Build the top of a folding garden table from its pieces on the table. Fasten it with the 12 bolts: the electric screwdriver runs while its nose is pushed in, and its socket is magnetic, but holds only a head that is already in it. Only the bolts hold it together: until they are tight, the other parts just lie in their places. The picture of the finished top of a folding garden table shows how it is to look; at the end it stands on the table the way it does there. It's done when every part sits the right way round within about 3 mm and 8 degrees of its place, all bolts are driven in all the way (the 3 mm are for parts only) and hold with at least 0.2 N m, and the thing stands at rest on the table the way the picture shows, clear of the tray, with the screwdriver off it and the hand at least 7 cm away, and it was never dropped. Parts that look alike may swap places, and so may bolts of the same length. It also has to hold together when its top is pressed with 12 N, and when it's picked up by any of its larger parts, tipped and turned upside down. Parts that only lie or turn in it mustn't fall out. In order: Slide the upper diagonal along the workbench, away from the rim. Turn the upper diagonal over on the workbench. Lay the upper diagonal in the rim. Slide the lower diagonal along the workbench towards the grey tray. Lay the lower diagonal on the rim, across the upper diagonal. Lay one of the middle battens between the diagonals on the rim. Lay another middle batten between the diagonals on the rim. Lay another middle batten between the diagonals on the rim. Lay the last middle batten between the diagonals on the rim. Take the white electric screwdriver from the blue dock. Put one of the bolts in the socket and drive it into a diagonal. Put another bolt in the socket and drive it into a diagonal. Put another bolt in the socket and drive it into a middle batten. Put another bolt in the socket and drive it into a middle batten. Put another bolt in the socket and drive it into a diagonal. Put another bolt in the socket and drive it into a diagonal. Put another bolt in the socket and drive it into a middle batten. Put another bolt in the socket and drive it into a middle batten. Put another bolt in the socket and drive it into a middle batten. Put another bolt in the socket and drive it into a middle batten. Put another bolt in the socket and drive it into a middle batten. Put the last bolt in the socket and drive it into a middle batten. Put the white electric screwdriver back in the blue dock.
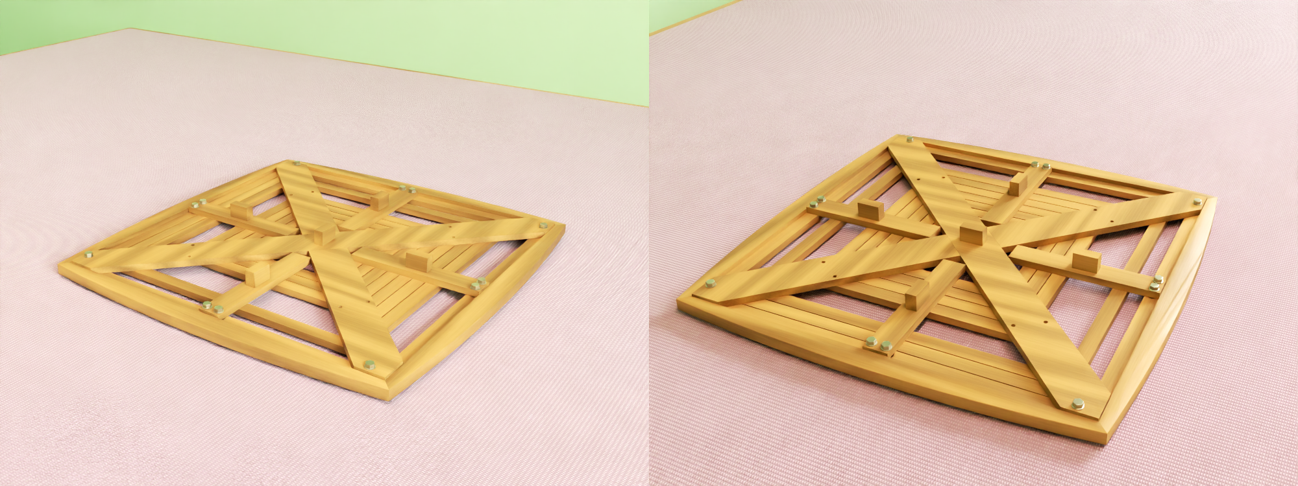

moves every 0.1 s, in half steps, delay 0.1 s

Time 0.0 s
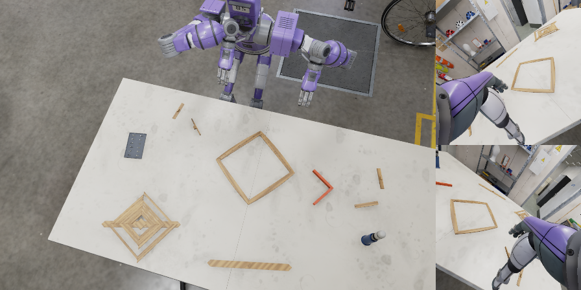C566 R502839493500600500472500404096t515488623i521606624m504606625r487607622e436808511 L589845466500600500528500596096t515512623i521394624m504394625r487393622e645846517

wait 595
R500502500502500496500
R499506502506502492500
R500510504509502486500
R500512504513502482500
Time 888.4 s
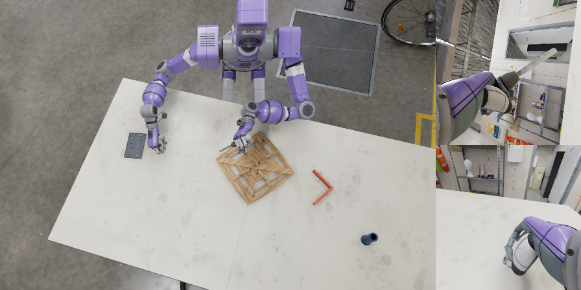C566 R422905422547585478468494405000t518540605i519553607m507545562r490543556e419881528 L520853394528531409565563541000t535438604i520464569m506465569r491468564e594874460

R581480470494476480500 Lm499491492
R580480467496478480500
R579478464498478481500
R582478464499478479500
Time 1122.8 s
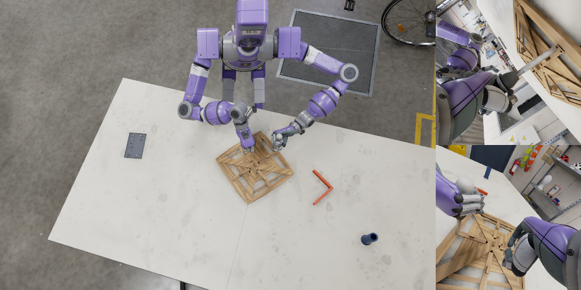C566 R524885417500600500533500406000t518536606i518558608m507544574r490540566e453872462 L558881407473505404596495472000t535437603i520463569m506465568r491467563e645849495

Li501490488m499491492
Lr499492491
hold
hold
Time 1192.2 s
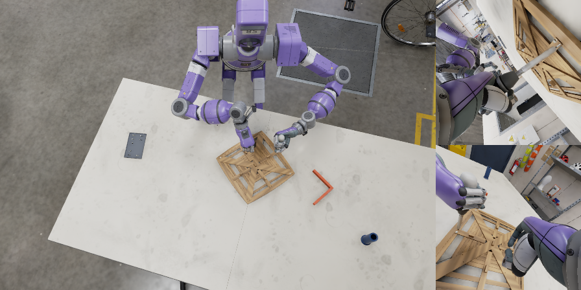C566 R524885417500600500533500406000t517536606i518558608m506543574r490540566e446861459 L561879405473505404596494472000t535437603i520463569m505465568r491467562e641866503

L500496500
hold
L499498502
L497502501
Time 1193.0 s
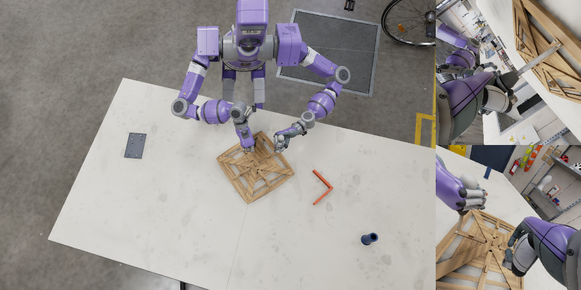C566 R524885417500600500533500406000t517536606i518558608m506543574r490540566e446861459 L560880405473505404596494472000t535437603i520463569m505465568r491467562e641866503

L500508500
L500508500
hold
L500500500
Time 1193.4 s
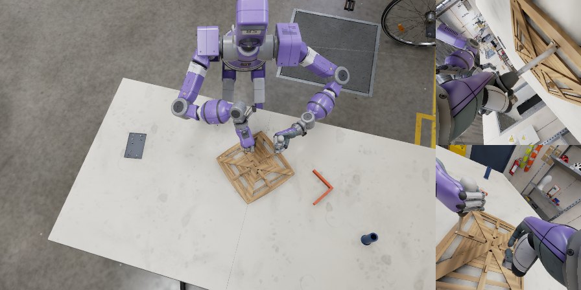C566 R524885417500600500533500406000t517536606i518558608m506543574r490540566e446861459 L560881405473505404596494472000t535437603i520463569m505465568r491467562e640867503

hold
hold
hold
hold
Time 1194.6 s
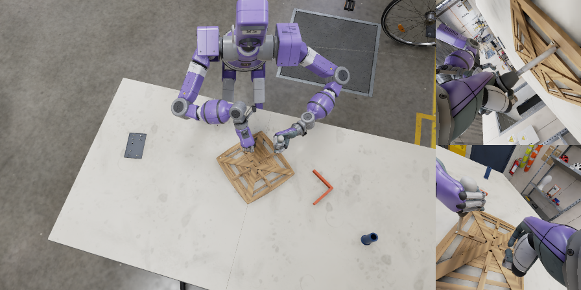C566 R524885417500600500533500406000t517536606i518558608m506543574r490540566e446861459 L560881405473506404596494472000t535437603i520463569m505465568r491467562e640867503

hold
hold
hold
hold
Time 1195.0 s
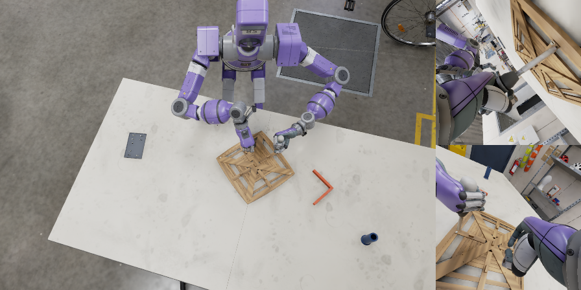C566 R524885417500600500533500406000t517536606i518558608m506543574r490540566e446861459 L560881405473506404596494472000t535437603i520463569m505465568r491467562e640867503

hold
hold
hold
hold
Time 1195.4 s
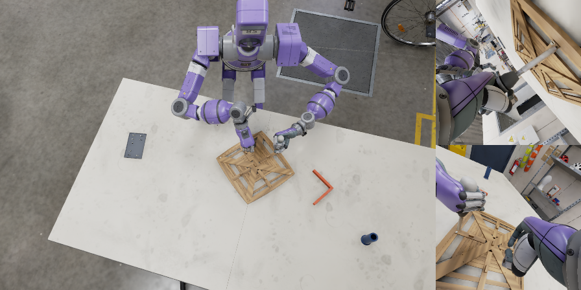C566 R524885417500600500533500406000t517536606i518558608m506543574r490540566e446861459 L560881405473506404596494472000t535437603i520463569m505465568r491467562e640867503

hold
hold
hold
hold
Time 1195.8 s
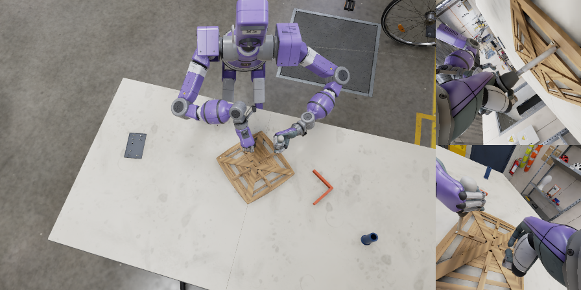C566 R524885417500600500533500406000t517536606i518558608m506543574r490540566e446861459 L560881405473506404596494472000t535437603i520463569m505465568r491467562e640867503

hold
hold
hold
hold
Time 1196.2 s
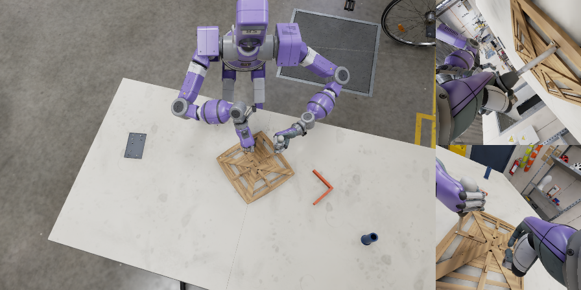C566 R524885417500600500533500406000t517536606i518558608m506543574r490540566e446861459 L560881405473506404596494472000t535437603i520463569m505465568r491467562e640867503

hold
hold
hold
hold
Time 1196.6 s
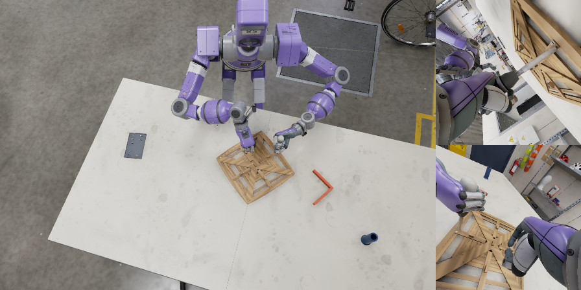C566 R524885417500600500533500406000t517536606i518558608m506543574r490540566e446861459 L560881405473506404596494472000t535437603i520463569m505465568r491467562e640867503

hold
hold
hold
hold
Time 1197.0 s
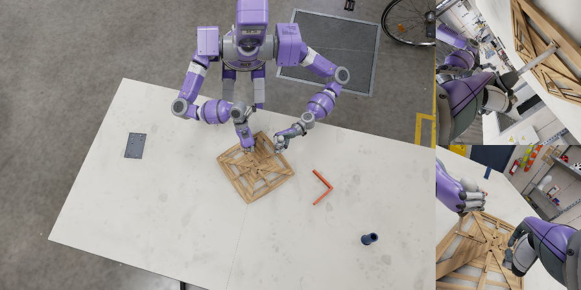C566 R524885417500600500533500406000t517536606i518558608m506543574r490540566e446861459 L560881405473506404596494472000t535437603i520463569m505465568r491467562e640867503

hold
hold
hold
hold
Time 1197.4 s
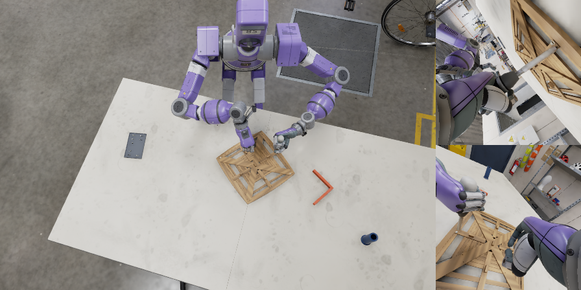C566 R524885417500600500533500406000t517536606i518558608m506543574r490540566e446861459 L560881405473506404596494472000t535437603i520463569m505465568r491467562e640867503

hold
hold
hold
hold
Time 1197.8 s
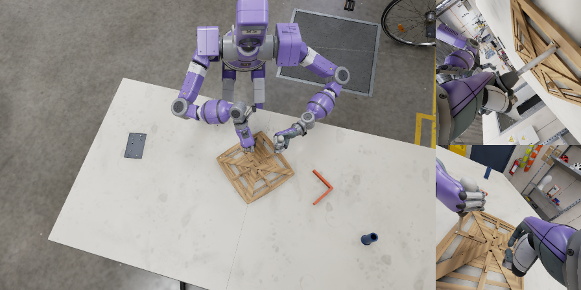C566 R524885417500600500533500406000t517536606i518558608m506543574r490540566e446861459 L560881405473505404596494472000t535437603i520463569m505465568r491467562e640867503

hold
hold
hold
hold
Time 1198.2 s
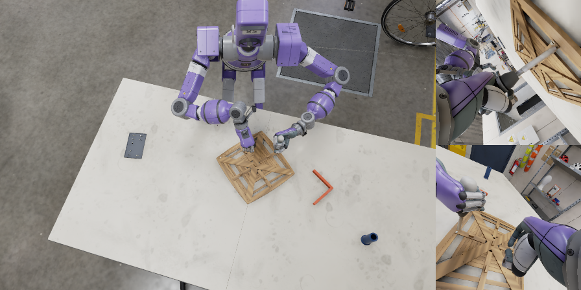C566 R524885417500600500533500406000t517536606i518558608m506543574r490540566e446861459 L560881405473506404596494472000t535437603i520463569m505465568r491467562e640867503

hold
hold
hold
hold
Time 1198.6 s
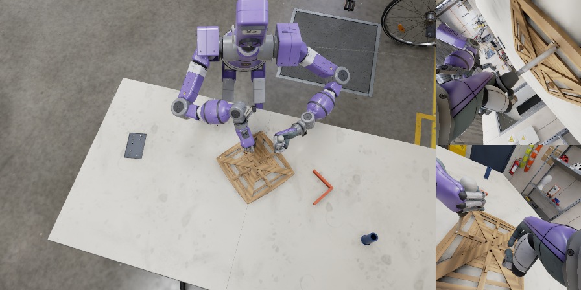C566 R524885417500600500533500406000t517536606i518558608m506543574r490540566e446861459 L560881405473506404596494472000t535437603i520463569m505465568r491467562e640867503

hold
hold
hold
hold
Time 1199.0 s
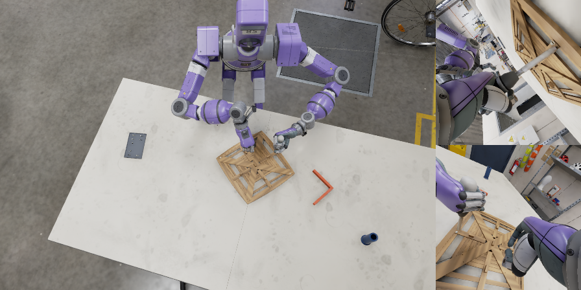C566 R524885417500600500533500406000t517536606i518558608m506543574r490540566e446861459 L560881405473506404596494472000t535437603i520463569m505465568r491467562e640867503

hold
hold
hold
hold
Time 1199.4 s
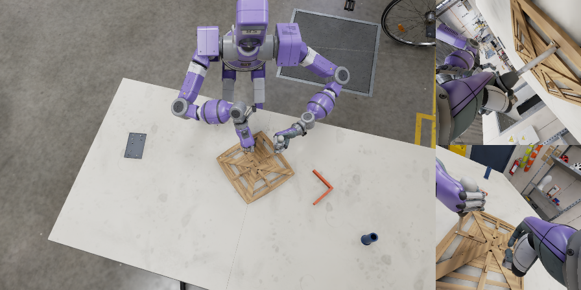C566 R524885417500600500533500406000t517536606i518558608m506543574r490540566e446861459 L560881405473506404596494472000t535437603i520463569m505465568r491467562e640867503

hold
hold
Lr500492492
hold
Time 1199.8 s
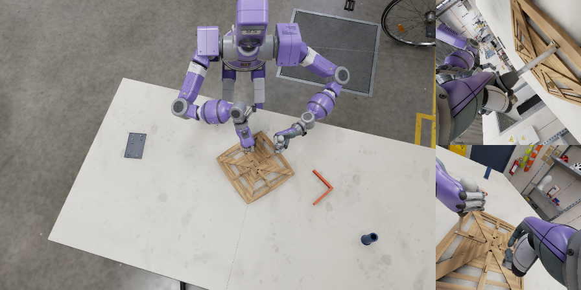C566 R524885417500600500533500406000t517536606i518558608m506543574r490540566e446861459 L560881405473505404596494472000t535437603i520463569m505465568r491467562e640867503

hold
L500504500
L500506500
hold
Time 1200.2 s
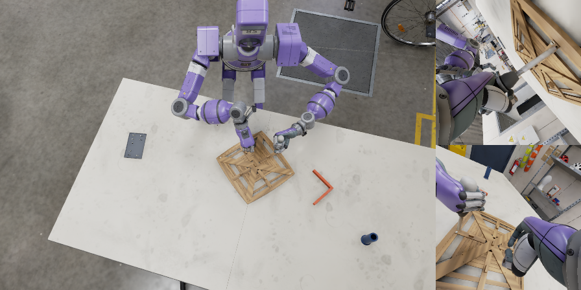C566 R524885417500600500533500406000t517536606i518558608m506543574r490540566e446861459 L560881405473506404596494472000t535437603i520463569m505465568r491467562e640867503

L500506500
Lr499492492
L498506499
L498506499
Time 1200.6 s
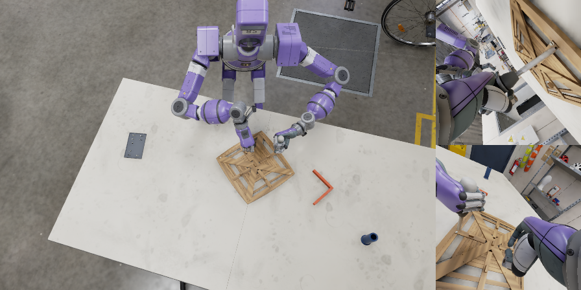C566 R524885417500600500533500406000t517536606i518558608m506543574r490540566e446861459 L560882405473506404596494472000t535437603i520463569m505465568r491467562e640867503

hold
L500506500
hold
L499508502
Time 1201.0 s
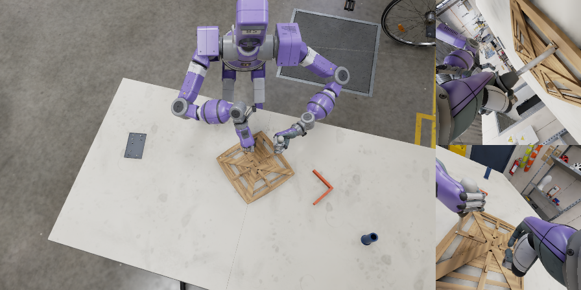C566 R524885417500600500533500406000t517536606i518558608m506543574r490540566e446861459 L560882405473506404596494472000t535437603i520463569m505465568r491467562e640867503

hold
hold
hold
hold
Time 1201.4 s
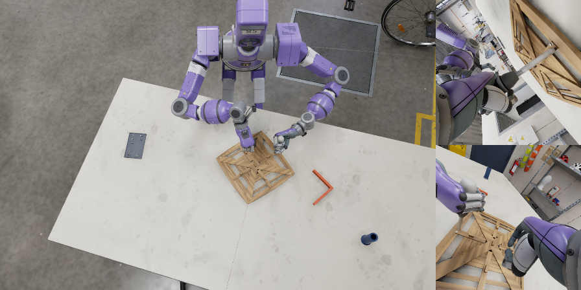C566 R524885417500600500533500406000t517536606i518558608m506543574r490540566e446861459 L560882405473506404596494472000t535437603i520463569m505465568r491467562e640868503

hold
hold
L498506499
hold
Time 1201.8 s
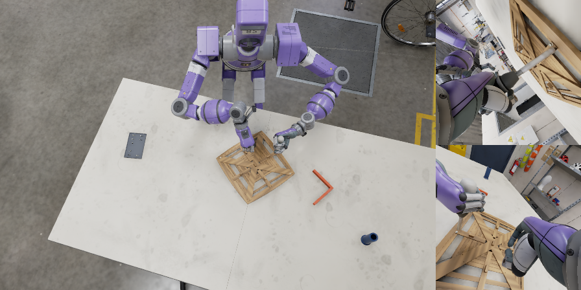C566 R524885417500600500533500406000t517536606i518558608m506543574r490540566e446861459 L560882405473506404596494472000t535437603i520463569m505465568r491467562e640868503

Li502490489
L499506502
hold
hold
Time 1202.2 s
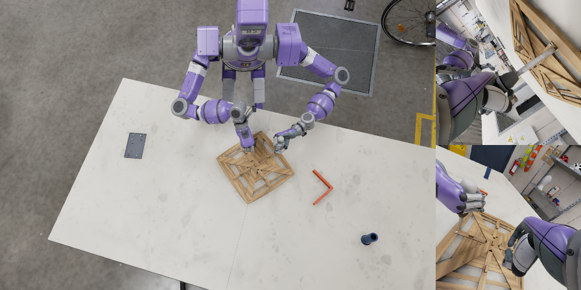C566 R524885417500600500533500406000t517536606i518558608m506543574r490540566e446861459 L560882405473506404596494472000t535437603i520463569m505464568r491467562e640868503

hold
Le500502500
Li501490488
hold
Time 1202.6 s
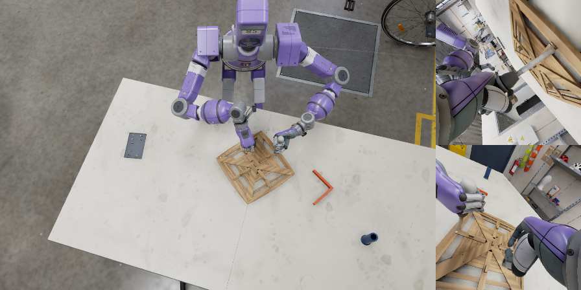C566 R524885417500600500533500406000t517536606i518558608m506543574r490540566e446861458 L560882405473506404596494472000t535437603i520463569m505464568r491467562e641867503

hold
hold
L498506499
hold
